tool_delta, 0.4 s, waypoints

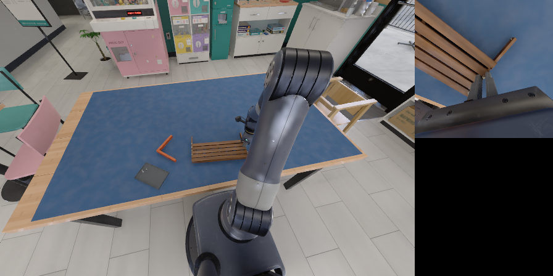R 216 647 443, 0 100 0, 50 0 87, 11. Base. Camera 687, 0 80 60, 100 0 0

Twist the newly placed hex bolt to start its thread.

R500500500500500500495 B500500500
